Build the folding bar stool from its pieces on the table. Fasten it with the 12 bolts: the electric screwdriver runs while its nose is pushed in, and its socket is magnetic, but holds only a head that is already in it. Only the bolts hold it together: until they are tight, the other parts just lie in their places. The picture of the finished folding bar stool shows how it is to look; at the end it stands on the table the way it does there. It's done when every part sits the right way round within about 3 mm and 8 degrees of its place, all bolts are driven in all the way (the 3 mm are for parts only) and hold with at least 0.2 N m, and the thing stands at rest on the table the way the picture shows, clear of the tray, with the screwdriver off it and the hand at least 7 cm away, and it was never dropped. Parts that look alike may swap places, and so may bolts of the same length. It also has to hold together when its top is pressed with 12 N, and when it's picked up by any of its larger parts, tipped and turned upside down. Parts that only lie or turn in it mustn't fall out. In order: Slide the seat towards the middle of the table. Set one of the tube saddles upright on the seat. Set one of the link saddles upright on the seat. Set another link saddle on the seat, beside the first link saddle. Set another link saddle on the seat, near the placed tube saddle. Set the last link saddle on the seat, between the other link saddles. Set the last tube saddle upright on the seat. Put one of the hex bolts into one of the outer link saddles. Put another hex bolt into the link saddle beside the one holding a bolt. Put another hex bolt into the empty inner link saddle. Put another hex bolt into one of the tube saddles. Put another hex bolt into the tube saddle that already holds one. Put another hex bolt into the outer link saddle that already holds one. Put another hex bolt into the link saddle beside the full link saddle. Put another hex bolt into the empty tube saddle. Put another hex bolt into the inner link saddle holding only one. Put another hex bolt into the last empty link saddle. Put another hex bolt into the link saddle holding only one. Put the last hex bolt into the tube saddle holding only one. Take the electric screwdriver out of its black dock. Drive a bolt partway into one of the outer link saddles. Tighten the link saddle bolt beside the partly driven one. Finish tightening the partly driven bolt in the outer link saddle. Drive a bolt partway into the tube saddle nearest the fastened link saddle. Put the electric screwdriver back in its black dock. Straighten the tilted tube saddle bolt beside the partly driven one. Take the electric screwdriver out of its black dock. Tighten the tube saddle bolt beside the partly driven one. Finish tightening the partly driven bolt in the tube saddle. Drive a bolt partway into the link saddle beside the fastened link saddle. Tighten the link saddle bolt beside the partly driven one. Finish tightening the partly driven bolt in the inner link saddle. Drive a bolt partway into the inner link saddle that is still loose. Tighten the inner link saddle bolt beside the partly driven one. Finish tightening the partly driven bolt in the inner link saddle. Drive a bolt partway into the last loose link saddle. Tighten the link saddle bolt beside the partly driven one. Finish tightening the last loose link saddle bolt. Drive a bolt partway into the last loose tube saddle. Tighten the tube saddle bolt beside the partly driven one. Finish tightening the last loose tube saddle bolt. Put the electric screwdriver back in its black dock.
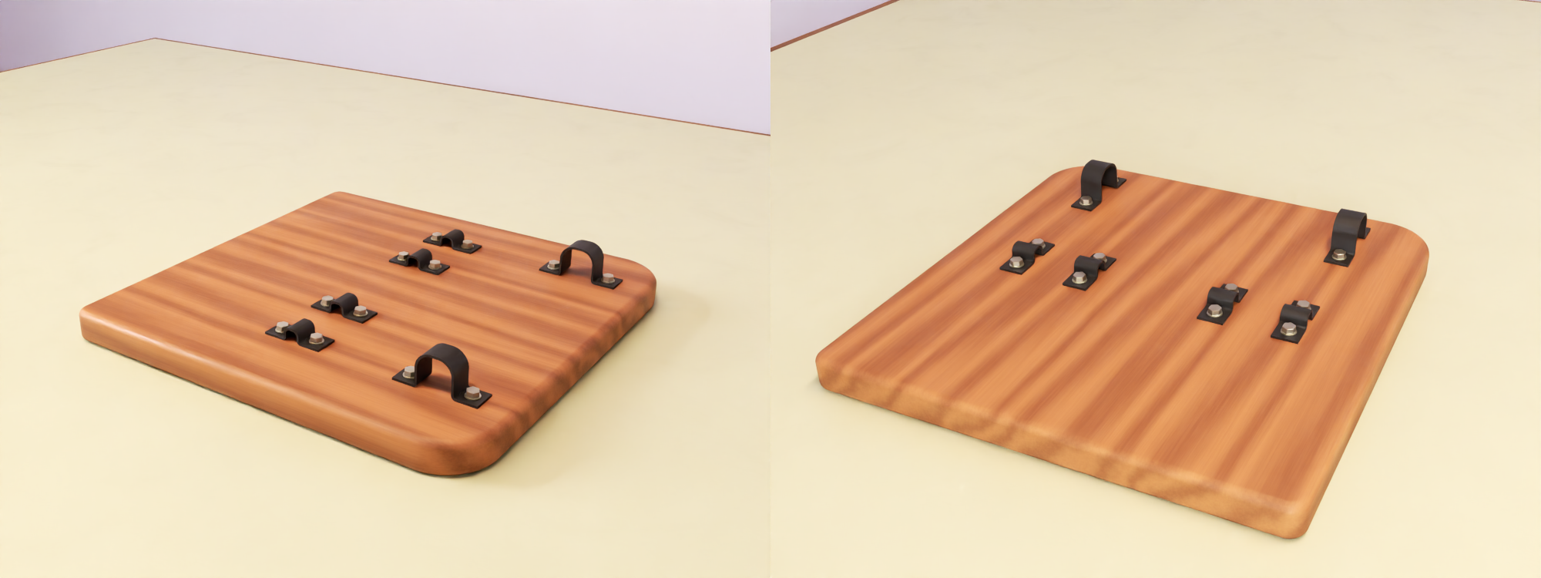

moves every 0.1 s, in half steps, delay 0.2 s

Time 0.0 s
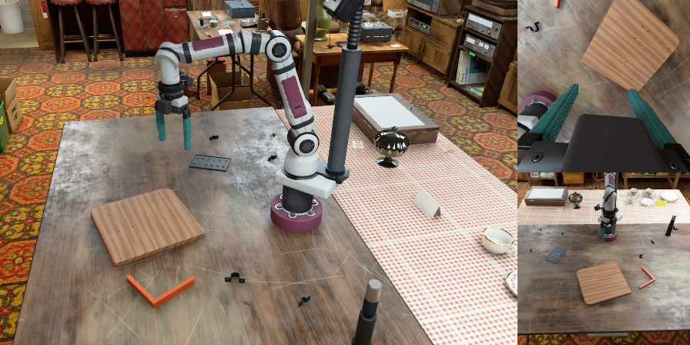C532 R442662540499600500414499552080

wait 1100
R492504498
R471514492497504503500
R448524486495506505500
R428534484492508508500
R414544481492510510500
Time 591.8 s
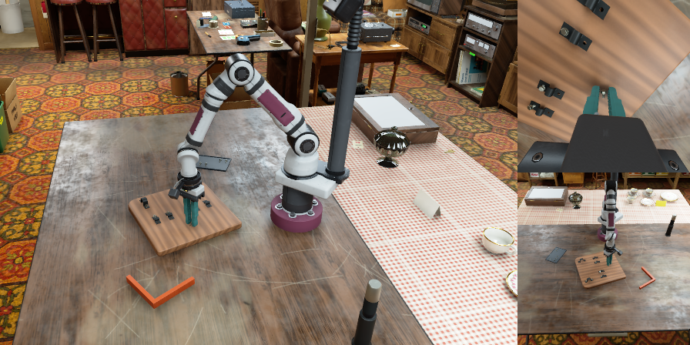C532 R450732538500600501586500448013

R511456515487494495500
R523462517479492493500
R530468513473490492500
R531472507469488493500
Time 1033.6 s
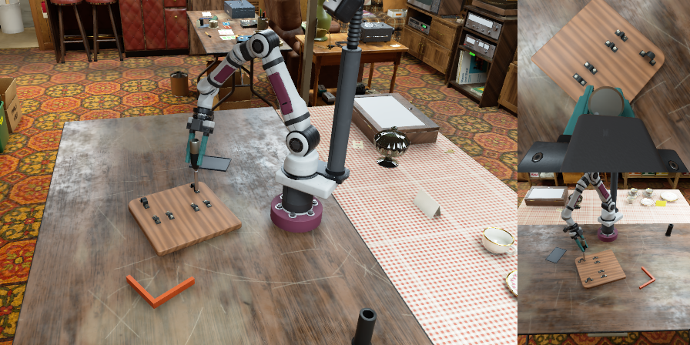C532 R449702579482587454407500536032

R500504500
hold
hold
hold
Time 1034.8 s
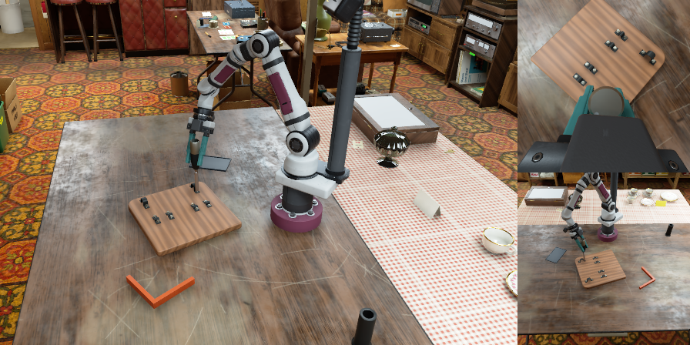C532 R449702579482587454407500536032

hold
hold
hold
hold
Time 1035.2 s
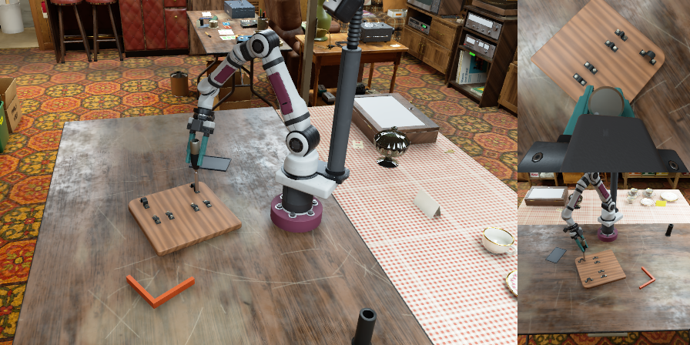C532 R449702579482587454407500536032

hold
hold
hold
R500494500
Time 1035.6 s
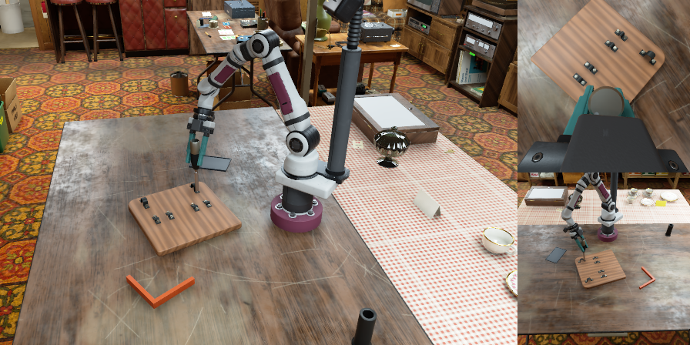C532 R449702579482587454407500536032

R500482500
R500472500
R502468500
R502474500
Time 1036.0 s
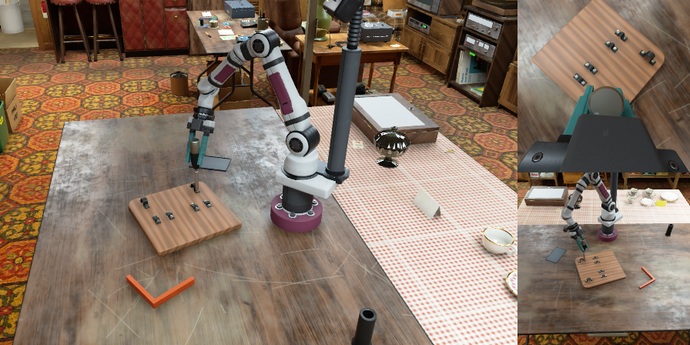C532 R449700579482587454407500536032

R502482500
R500492500
hold
hold
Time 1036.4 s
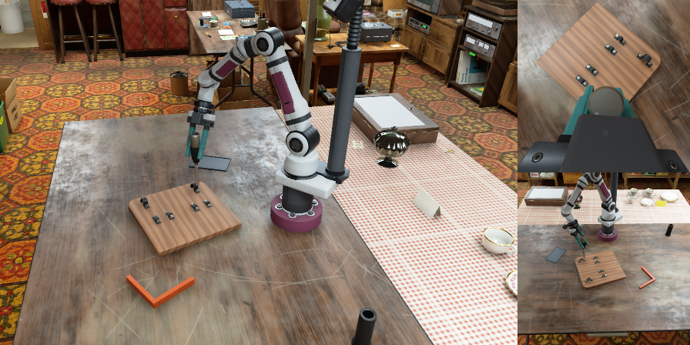C532 R449695579482587454407500536032

R500498500
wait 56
R500500500
R500506500
R498512498
R498516498
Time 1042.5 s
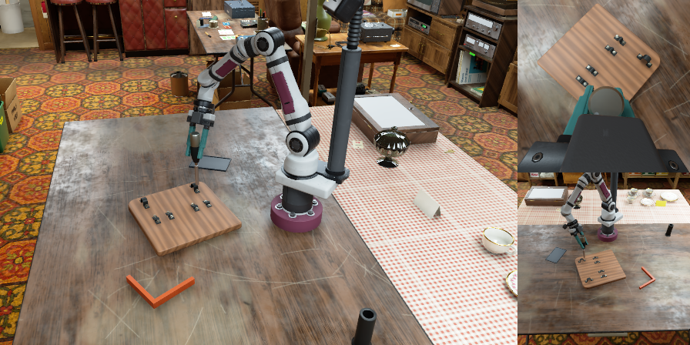C532 R449695579482587454407500536032

R498516500
R498512500
R500508500
R500504500
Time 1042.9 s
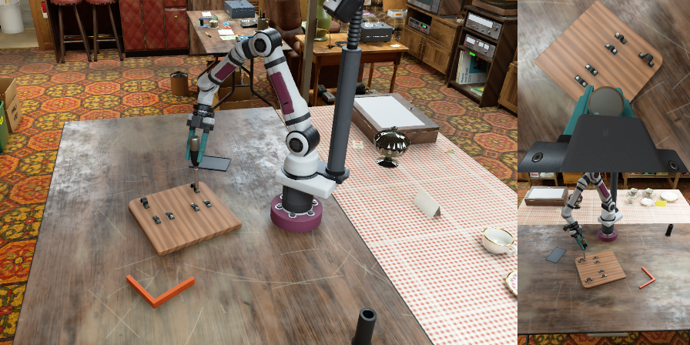C532 R449699579482587454407500536032

hold
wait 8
R500500502
R499498504
R501498504
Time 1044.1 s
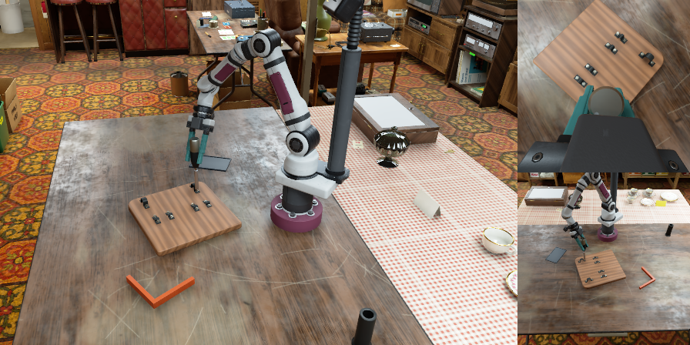C532 R449700579482587454407500536032

hold
hold
hold
hold
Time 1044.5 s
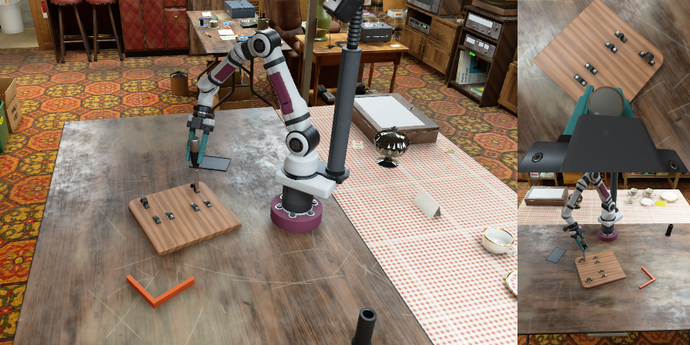C532 R449700579482587454407500536032

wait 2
R500500502
R500508502
R500516502
hold
R502504500502500500500
hold
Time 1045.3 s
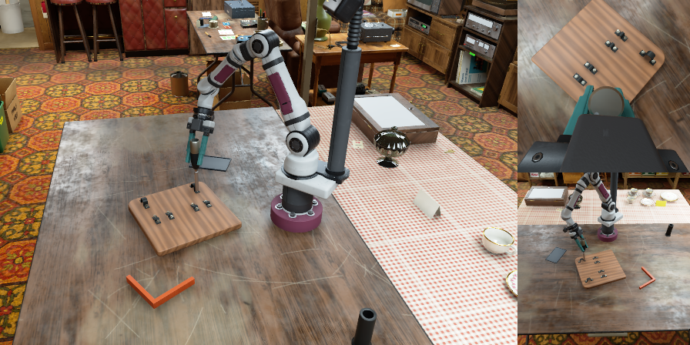C532 R449702580482587453407500536032

hold
hold
hold
hold
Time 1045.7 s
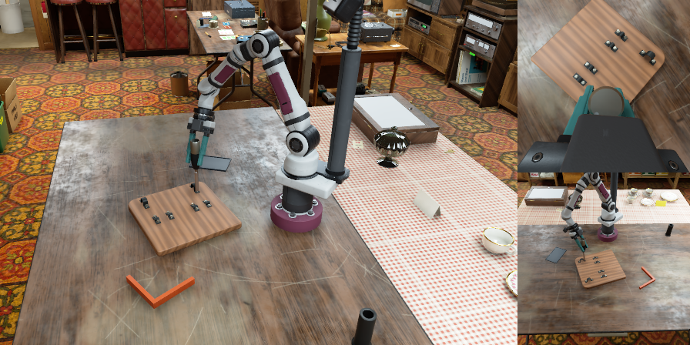C532 R449702580482587454407500536032

hold
hold
hold
hold
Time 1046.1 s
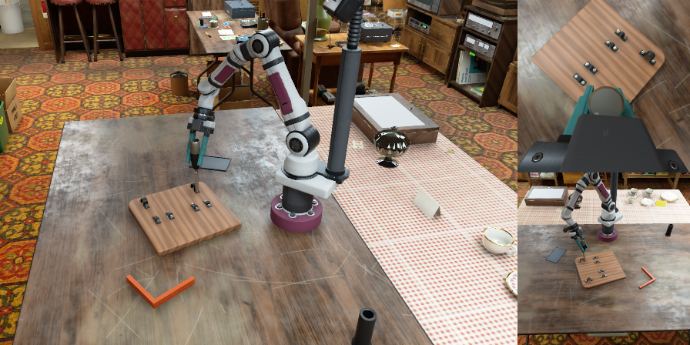C532 R449702580482587454407500536032

hold
hold
R500502502
R500506502
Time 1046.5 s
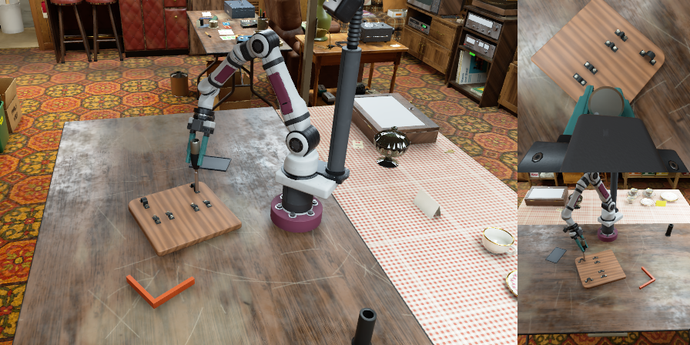C532 R449702580482587454407500536032

R500508502
hold
hold
R500504500
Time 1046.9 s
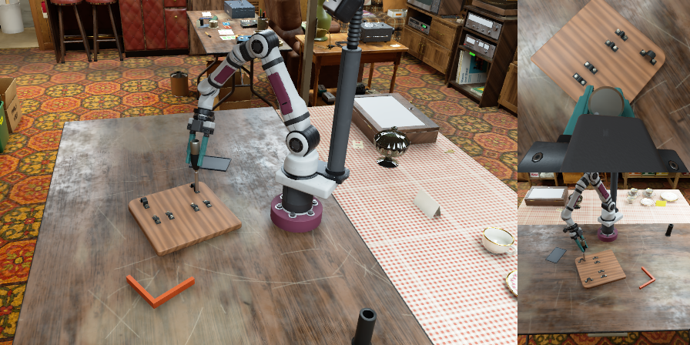C532 R449702580482587453407500536032

hold
hold
hold
hold
